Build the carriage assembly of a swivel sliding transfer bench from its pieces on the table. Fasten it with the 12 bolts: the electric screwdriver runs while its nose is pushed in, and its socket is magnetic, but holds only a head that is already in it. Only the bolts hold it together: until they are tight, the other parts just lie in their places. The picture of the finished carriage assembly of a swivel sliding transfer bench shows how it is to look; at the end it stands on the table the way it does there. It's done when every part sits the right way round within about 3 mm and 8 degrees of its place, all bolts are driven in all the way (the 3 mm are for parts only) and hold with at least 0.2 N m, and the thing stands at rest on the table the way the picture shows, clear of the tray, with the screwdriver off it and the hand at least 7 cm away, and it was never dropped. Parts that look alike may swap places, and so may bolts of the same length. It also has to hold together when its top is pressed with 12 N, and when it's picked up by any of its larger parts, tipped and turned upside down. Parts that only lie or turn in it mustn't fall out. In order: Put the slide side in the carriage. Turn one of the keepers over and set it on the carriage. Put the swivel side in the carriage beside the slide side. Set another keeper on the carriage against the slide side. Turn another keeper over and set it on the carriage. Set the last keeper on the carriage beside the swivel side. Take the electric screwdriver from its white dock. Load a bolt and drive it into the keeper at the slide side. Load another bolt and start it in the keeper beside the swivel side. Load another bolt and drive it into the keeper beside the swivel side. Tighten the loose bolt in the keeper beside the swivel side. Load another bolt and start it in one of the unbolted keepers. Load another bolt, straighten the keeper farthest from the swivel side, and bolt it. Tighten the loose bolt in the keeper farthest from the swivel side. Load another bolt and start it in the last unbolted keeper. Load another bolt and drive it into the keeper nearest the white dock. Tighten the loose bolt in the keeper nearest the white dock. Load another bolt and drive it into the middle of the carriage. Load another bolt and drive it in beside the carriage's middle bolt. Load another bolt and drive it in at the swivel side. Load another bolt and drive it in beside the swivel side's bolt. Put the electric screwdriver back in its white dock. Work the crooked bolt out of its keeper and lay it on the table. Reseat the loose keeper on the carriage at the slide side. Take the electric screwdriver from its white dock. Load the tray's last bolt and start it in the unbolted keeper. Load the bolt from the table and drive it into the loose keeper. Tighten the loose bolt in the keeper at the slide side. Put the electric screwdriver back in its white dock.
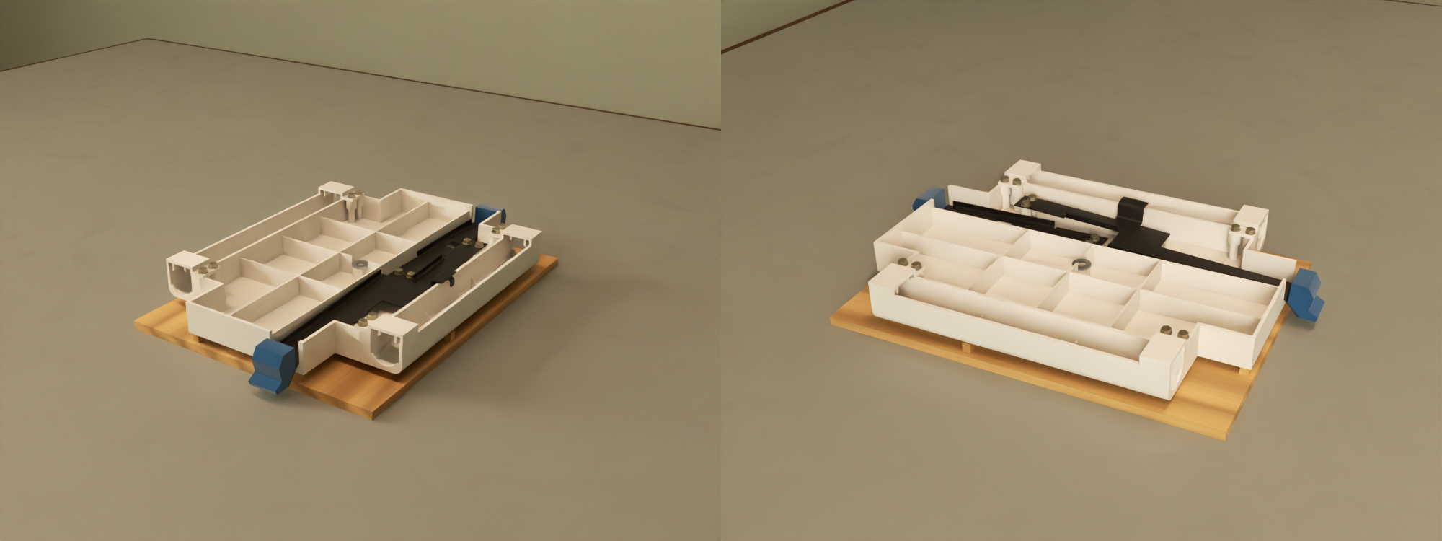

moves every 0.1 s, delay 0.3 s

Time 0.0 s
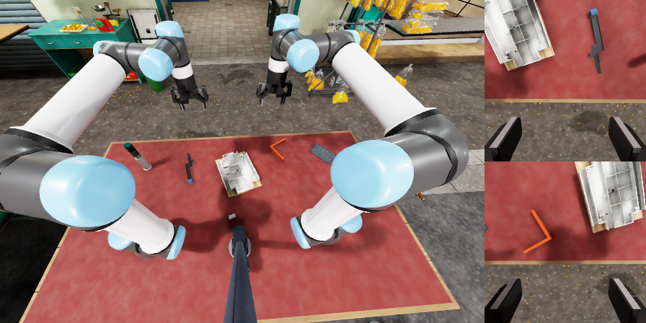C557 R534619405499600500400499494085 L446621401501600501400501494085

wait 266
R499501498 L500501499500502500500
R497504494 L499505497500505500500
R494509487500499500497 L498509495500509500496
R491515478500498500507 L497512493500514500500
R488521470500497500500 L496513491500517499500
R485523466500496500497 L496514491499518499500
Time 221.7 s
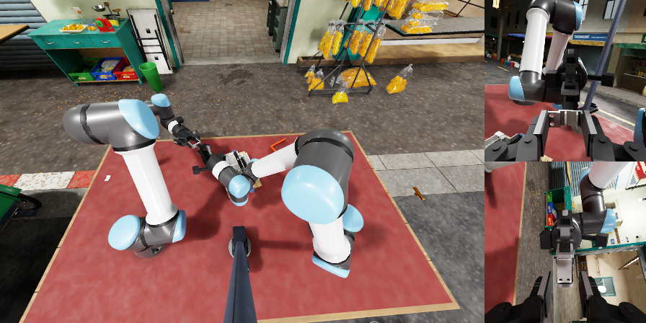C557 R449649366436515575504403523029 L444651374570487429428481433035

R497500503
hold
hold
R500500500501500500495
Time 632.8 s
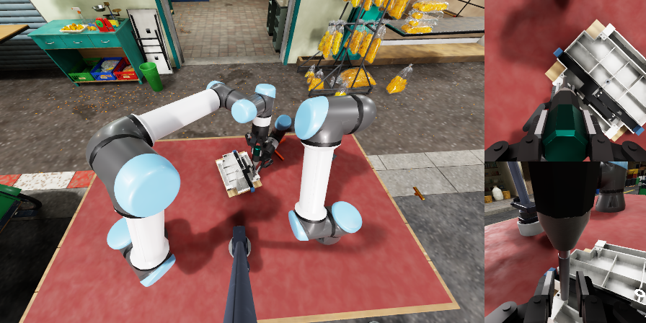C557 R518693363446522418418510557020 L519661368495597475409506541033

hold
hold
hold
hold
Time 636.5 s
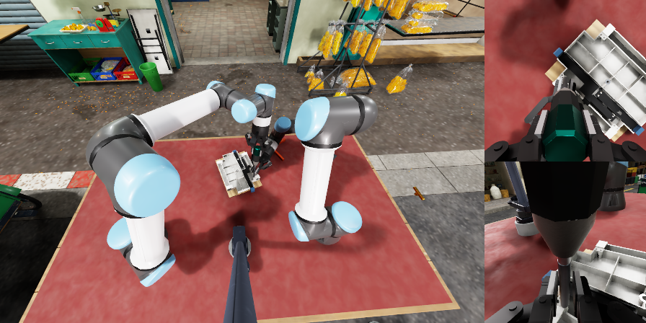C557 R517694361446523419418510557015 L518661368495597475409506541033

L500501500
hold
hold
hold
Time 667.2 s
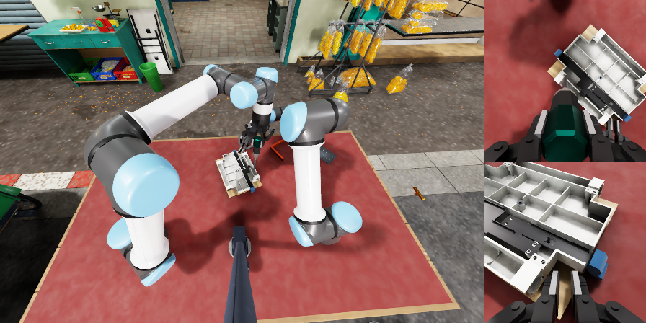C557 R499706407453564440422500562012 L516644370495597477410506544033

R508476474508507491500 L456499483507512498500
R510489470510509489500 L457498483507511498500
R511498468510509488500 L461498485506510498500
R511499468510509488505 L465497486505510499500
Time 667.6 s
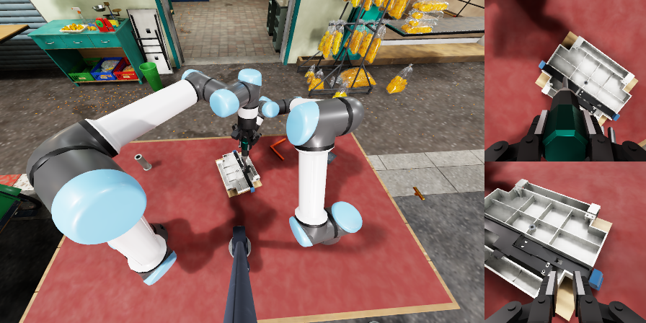C557 R501690400455572448426502567017 L496644362497599488421505561033

R512499467511509487500 L473497489504508499500
R512500467512509487504 L482498493503505500500
R510500467511509488500 L492499497
R510500466511509488503 L498498499
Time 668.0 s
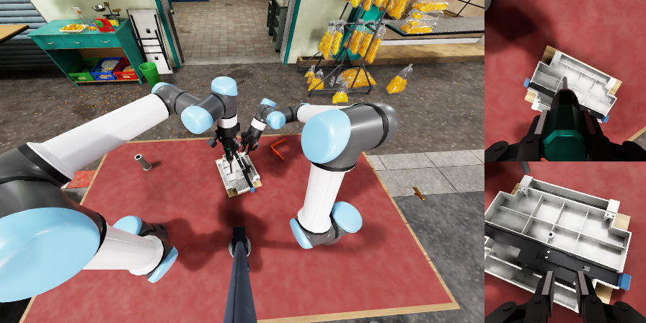C557 R505689387462585464435503576022 L482644356499600496429502571033

R510500468511509487500 L500499500
R510500468511509487503
R511499467511509487500
R511500469511509488500
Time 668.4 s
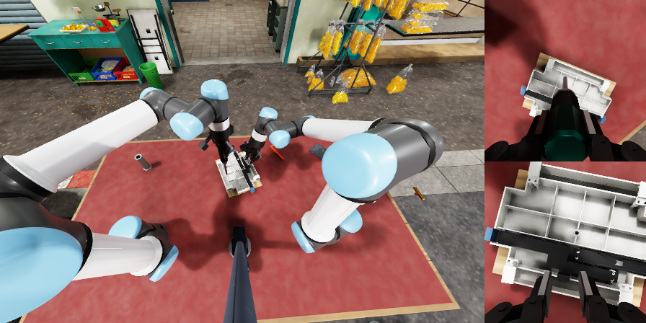C557 R510689373475595483447501585028 L479643355498600498431501573033

R509508474509508490500
R507519481506506492500
R504522489503503495500
R501518496501501498504 L500499500
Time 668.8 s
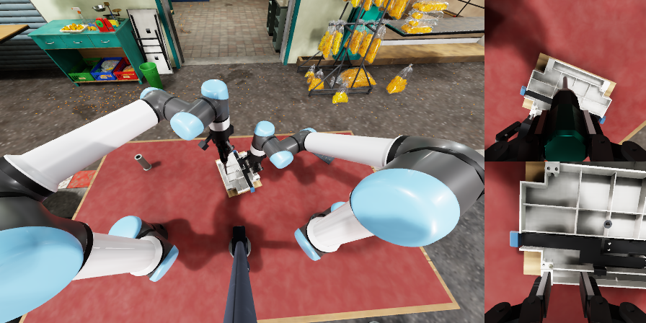C557 R515690359491600502459495591030 L479643355498600498431501573033

R500510500
R500504501500500500497
hold
hold
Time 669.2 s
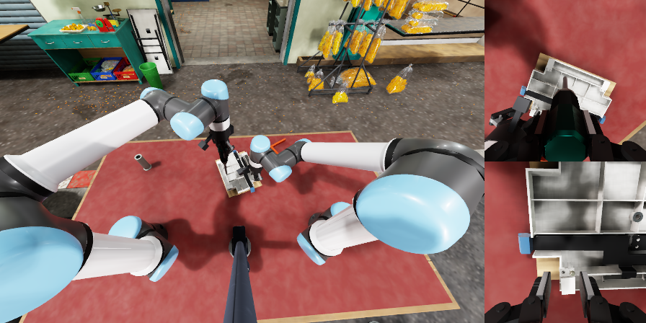C557 R516698355498600505463494593034 L479643355498600498431501573033

hold
hold
hold
hold
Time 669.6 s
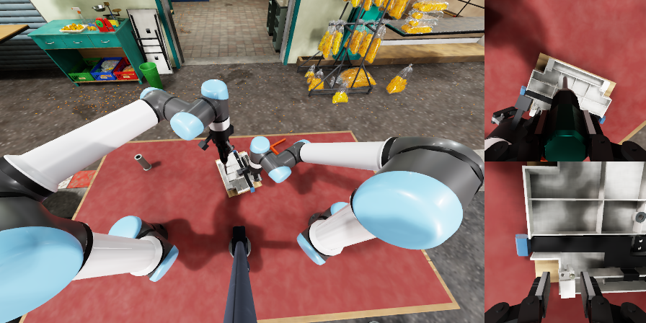C557 R516698355498600506463494593032 L479643355498600498431501573033

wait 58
R500501500
R499503500501500500500
R499505500501500501503
R499506500501500501500
R500506500501500500497
R500505500501500500500
R500505500
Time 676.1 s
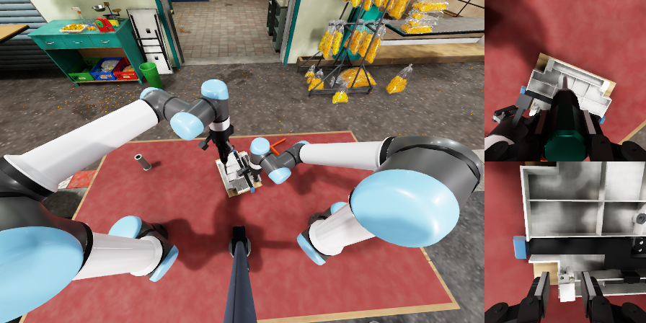C557 R516700355497600507463493593035 L479643355498600498431501573033

R500505501
R500504501
R500503501
R500503501
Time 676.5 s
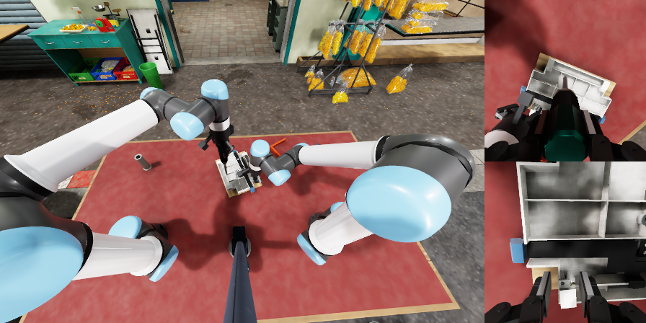C557 R516702355497600507463492592030 L479643355498600498431501573033

R500502500500500500503
hold
hold
R500500500500500500496
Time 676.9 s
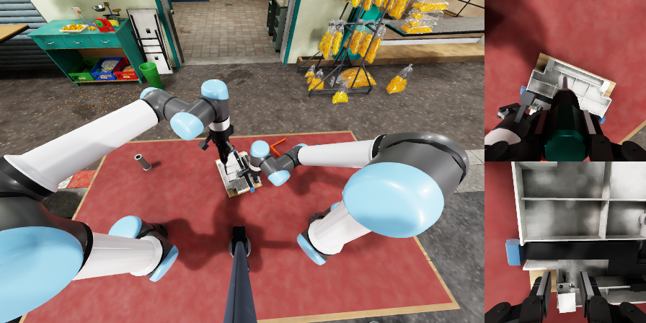C557 R516704356497600507463492593030 L479643355498600498431501573033

hold
hold
hold
hold
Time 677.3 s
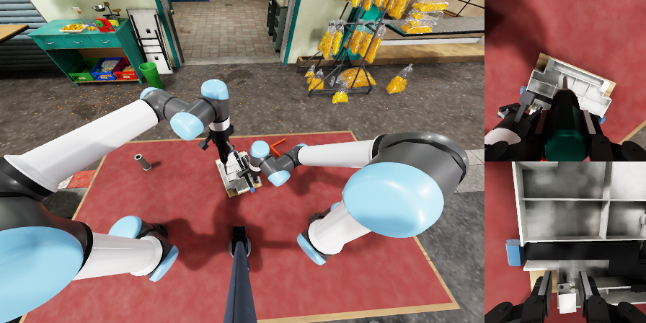C557 R516704355497600507463492592029 L479643355498600498431501573033

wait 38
R500500500500500500495
hold
hold
hold
R500500500500500500476
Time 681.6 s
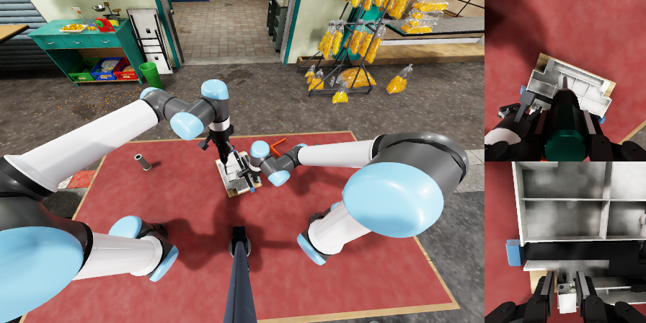C557 R516704355497600507463492592023 L479643355498600498431501573033

hold
R501500500
hold
hold
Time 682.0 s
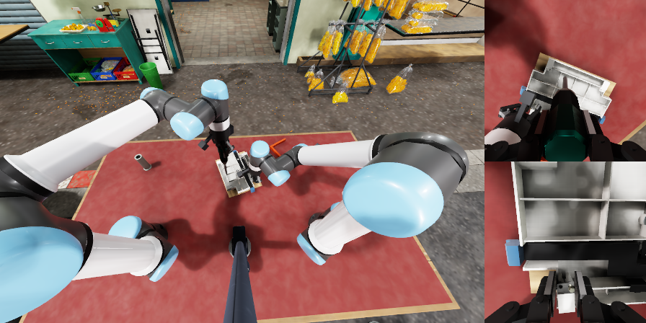C557 R516704356497600507463492592019 L479643355498600498431501573033

hold
hold
hold
hold
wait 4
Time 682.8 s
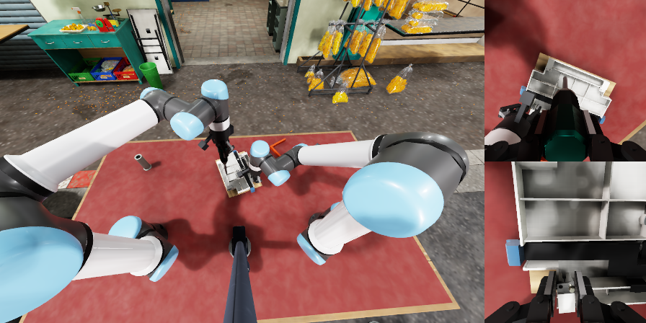C557 R516704356497600507463492593019 L479643355498600498431501573033

hold
hold
hold
hold
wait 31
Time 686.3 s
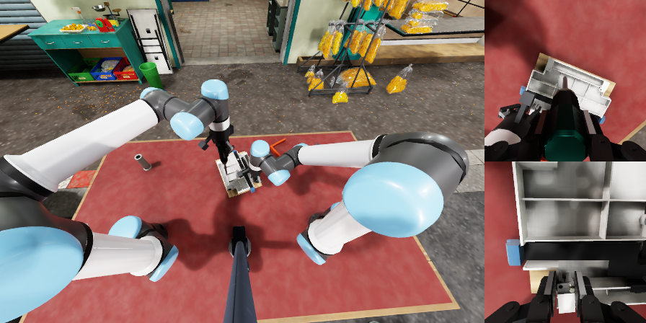C557 R516704356497600507463493592019 L479643355498600498431501573033

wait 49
R500501500
R500503500
R500504500502500501500
hold
R500504500502500501500
R500503500503499501500
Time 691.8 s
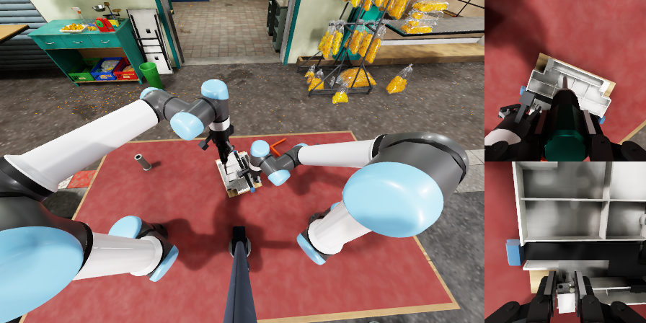C557 R516704356497600507463492592019 L479643355498600498431501573033

hold
hold
hold
R500504500
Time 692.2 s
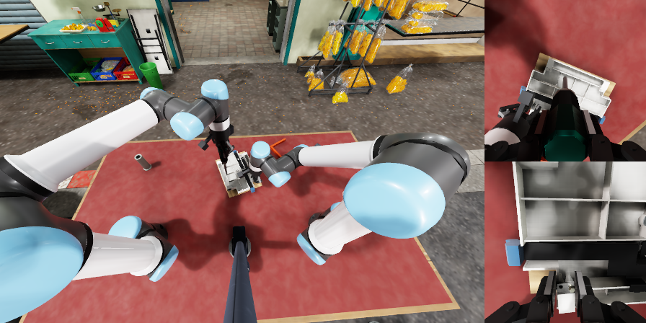C557 R516704355496600509462490592019 L479643355498600498431501573033

hold
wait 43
R500504500502499501500
R500503500503499501500
R500503500503499501500
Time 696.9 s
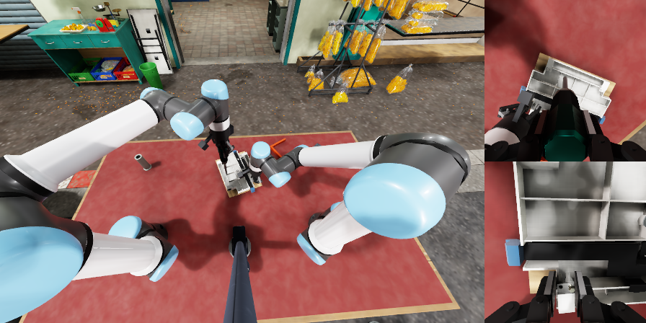C557 R516704355496600509462490592019 L479643355498600498431501573033

R500503500503499501500
R500504500503498501500
R500504500503498501500
R500503500503498501500
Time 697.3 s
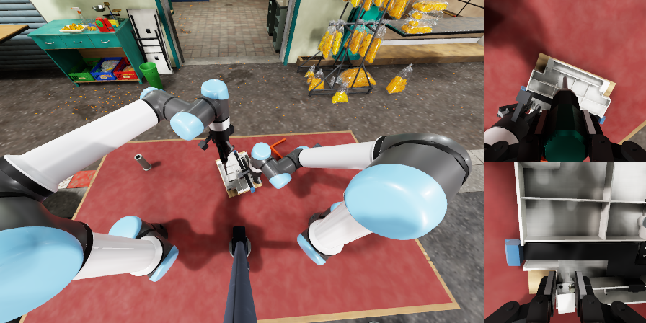C557 R516704355495599512460487591019 L479643355498600498431501573033

R500503500503498502500
hold
R500504500503499501500
hold
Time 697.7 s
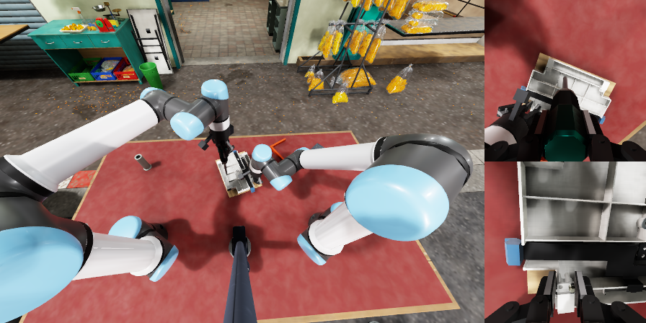C557 R516704355494599514458485589019 L479643355498600498431501573033

R500503500
hold
hold
hold
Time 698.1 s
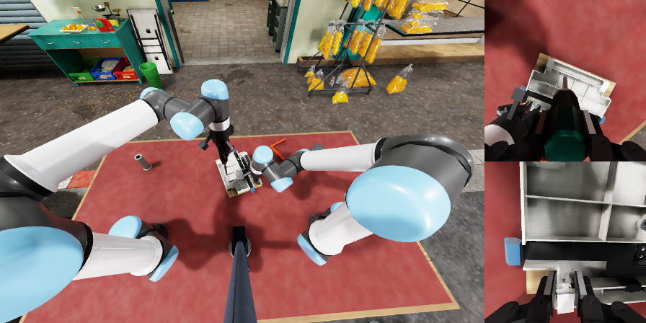C557 R516704355493599515457483589019 L479643355498600498431501573033

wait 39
R500502500
R500500500501500501515
R500500500501500501504
R500500500501500500506
hold
hold
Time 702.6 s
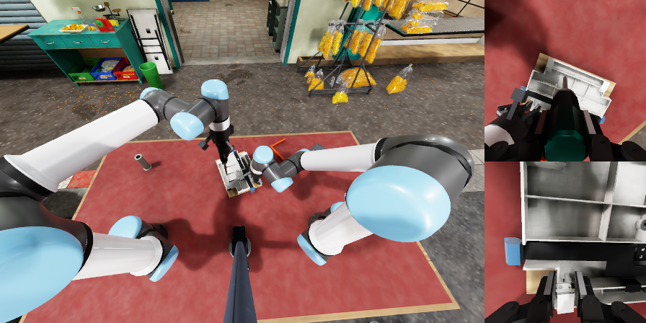C557 R516704355492598516457483589036 L479643355498600498431501573033

hold
hold
hold
hold
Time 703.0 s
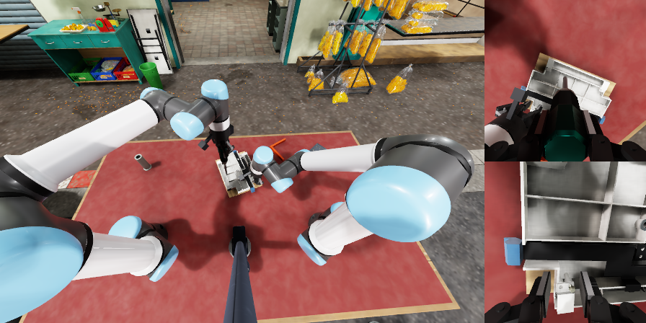C557 R516704355493598516457482589031 L479643355498600498431501573033

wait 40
R500499500
R501494499
R501487498
R503478496
R506471496500500500503 L501499500
R516473502500499499503 L505498502500499500500
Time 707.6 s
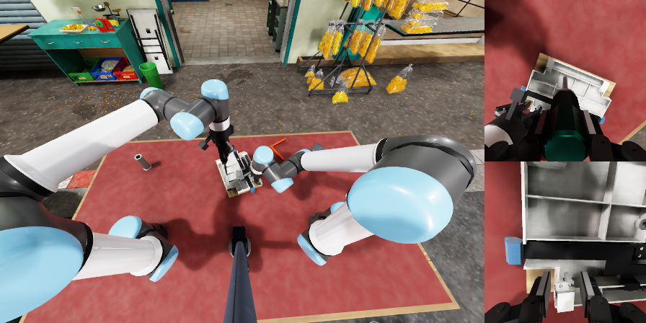C557 R516701355493598516457482588031 L479643355498600498431501573033

R528481509500499497497 L511498506500498500500
R538492514500499496500 L522498511500497500500
R544500519500498495500 L532497516500495500500
R547504522500498494500 L539497518500493500500
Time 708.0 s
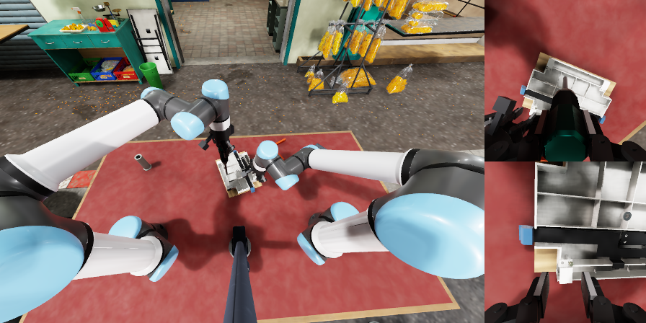C557 R521691355493598517456482588034 L480643356498600497431501572033

R549505524500498494496 L543496519500493499500
R548504522501498494500 L543497520500493499500
R548503522501498494497 L544497521501493499500
R547503521501498494500 L543497521501493499500
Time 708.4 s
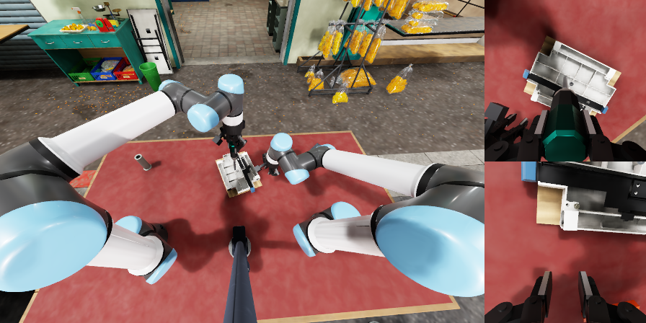C557 R540691363499599517453484587023 L495642363498600497425501566033

R549503521501498494500 L543496521500493499500
R549503521501498494500 L544497521500493499500
R547504521501498494496 L543497522500493500500
R547504522501498494500 L542497522500493500500
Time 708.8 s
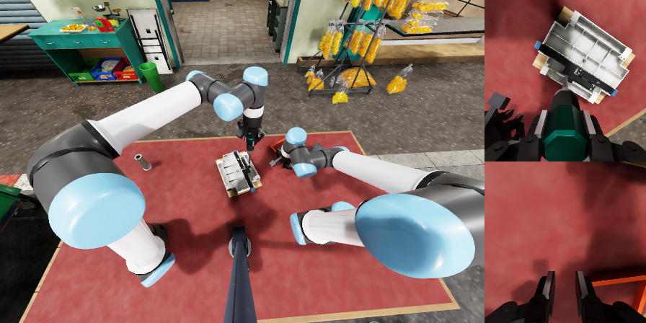C557 R562692373505598518449487585022 L515641372499600497418501557033

R547503522500498495500 L538497520500494499500
R547504523500498495500 L528497514500495499500
R547504523501498494496 L518498508
R546504523501498494500 L508497503501499499500
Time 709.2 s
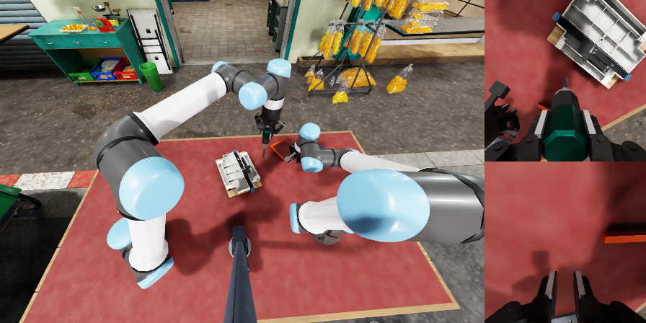C557 R585694383512597519445491583018 L535639382499600496412501547033

R547504523501498494500
R547504522501498494500 L500499500
R547504523501498494497
R546504522501498494500
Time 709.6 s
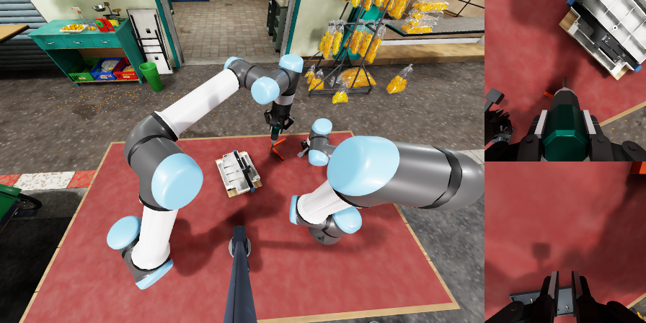C557 R603695392518596520442494581014 L540639384500600497411501545033

R546504521501498494500
R547504522501498495500
R545505522501498495500
R533514516501498496500
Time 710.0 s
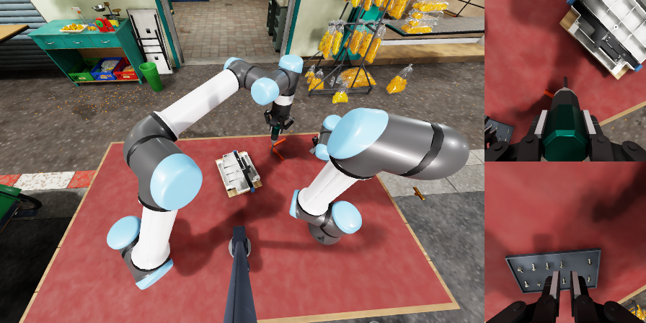C557 R623697401524595522439498579011 L540639384500600497411501545033

R518522508501499497503
R508523503501500498503
R502519501501500499503
R500511500501500499496
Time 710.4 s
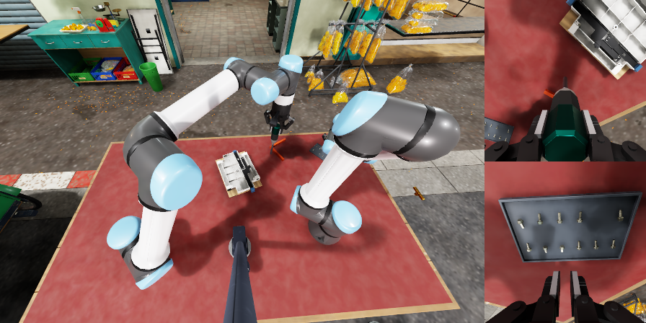C557 R640702409529593523437501577011 L540639384500600497411501545033

R500504500
hold
hold
hold
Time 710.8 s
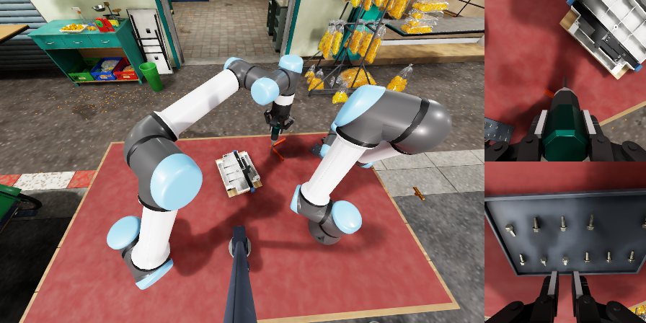C557 R641708409530592524437501577008 L540639384500600497411501545033

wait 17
R500501500500501501500
R500503499500501502500
R500505499
R499506500
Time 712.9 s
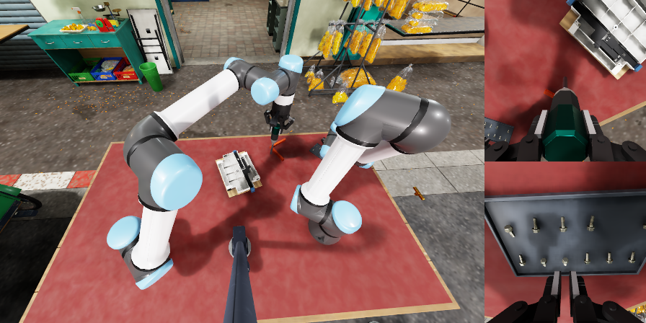C557 R641708409530592524437501577008 L540639384500600497411501545033

R500505500
R500504500
R500503500
R500503500
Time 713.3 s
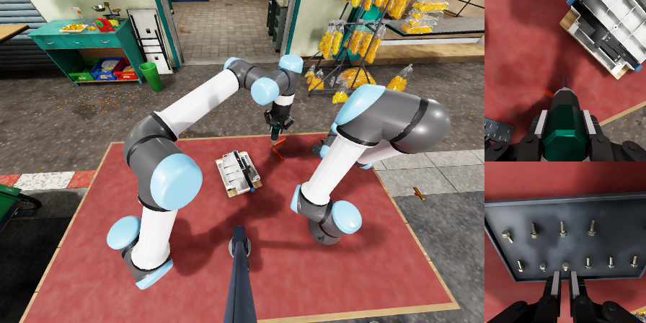C557 R640710409529593524437500578008 L540639384500600497411501545033

hold
R500503500500500500495
hold
hold
hold
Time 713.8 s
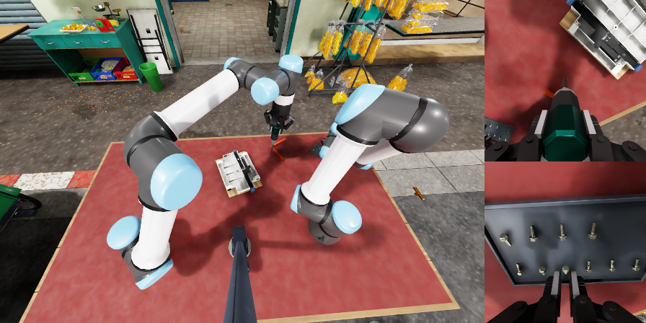C557 R641710409529593524437500578008 L540639384500600497411501545033

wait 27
R500502500
R500496500
R499489500
R497476500499500501500
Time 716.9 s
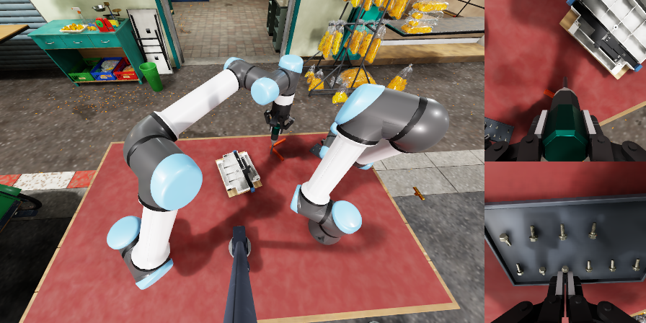C557 R641710409529593524437500578001 L540639384500600497411501545033

R493467499498500502500
R480472498493498504500
R467482496488496507500
R461491494485496509500
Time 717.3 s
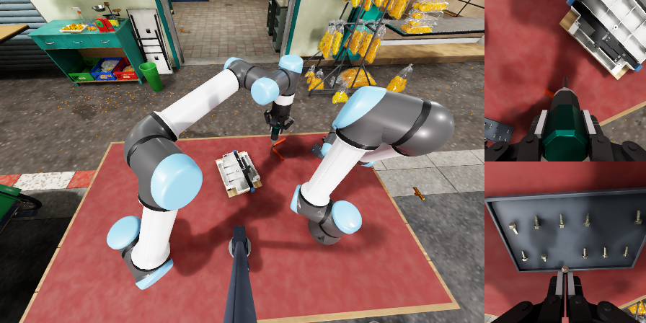C557 R639701409528593523437500578001 L540639384500600497411501545033

R458495493484496510500
R457497493484495510500
R458497494484495510500
R458498494484495510500
